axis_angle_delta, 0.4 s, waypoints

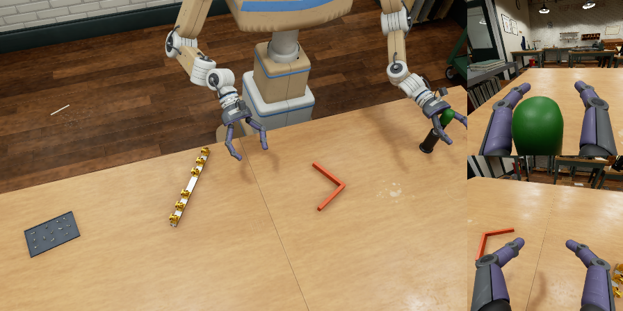R 497 -300 186, 87 16 -47, 18 -98 0, 69, tips 0 -43 146, 0 43 146. L 605 364 165, 99 16 0, 16 -99 0, 76, tips 0 60 150, 0 -33 152. Base. Camera 1153 -562 1131, -56 18 -81, 29 96 1

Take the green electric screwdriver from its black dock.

right position: -0.1 0.0 0.1; rotation: -0.97 0.09 0.23 0.6; gripper: 7.0; thumb: 0.0 0.0 0.0; index: 0.0 0.0 0.0
left position: 0.1 0.0 -0.1; rotation: 0.58 0.78 -0.23 0.4; gripper: 0.0; thumb: 0.0 -6.5 -1.3; index: 0.0 4.1 -13.0
base: 0.0 0.1 0.0
